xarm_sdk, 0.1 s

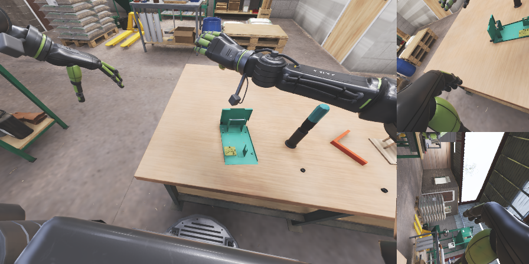R 611 48 1077, 84 33 -44, -4 83 55, 96, tips 15 -12 123, 21 106 124, 4 106 125, -13 107 122, -28 104 102. L 424 371 1033, 0 0 -100, -77 64 0, 96, tips 15 12 123, 21 -106 124, 4 -106 125, -13 -107 122, -28 -101 104. Base. Head 9 50. Camera 97 13 1287, 63 10 -77, 15 -99 0
right.set_servo_cartesian([611.3, 48.0, 1076.9, 128.6, 45.3, 140.8])
right.set_gripper_position(850)
right.move_thumb(15.0, -12.0, 123.1)
right.move_index(21.1, 105.7, 124.2)
right.move_middle(4.0, 106.2, 125.3)
right.move_ring(-12.5, 106.8, 121.6)
right.move_little(-28.2, 104.4, 102.2)
left.set_servo_cartesian([424.4, 371.1, 1032.7, -179.7, 0.0, -130.0])
left.set_gripper_position(850)
left.move_thumb(14.6, 12.4, 122.8)
left.move_index(21.0, -106.1, 123.8)
left.move_middle(3.6, -105.9, 125.5)
left.move_ring(-12.7, -107.3, 122.0)
left.move_little(-27.6, -100.8, 104.1)
base.move(0.0, 0.0, 0.0)
head.move(8.7, 50.5)

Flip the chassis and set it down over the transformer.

right.set_servo_cartesian([627.8, 47.2, 979.7, 141.8, 19.3, 133.6])
right.move_thumb(14.9, -11.9, 123.1)
right.move_index(21.1, 105.6, 124.3)
right.move_middle(3.9, 106.2, 125.3)
right.move_ring(-12.6, 106.7, 121.6)
right.move_little(-28.2, 104.3, 102.2)
left.set_servo_cartesian([424.9, 371.4, 1032.9, -179.7, -0.1, -130.0])
left.move_index(21.0, -106.0, 123.8)
left.move_middle(3.6, -106.1, 125.4)
left.move_ring(-12.6, -107.3, 122.0)
left.move_little(-27.9, -103.6, 102.7)
base.move(0.1, 0.0, 0.0)
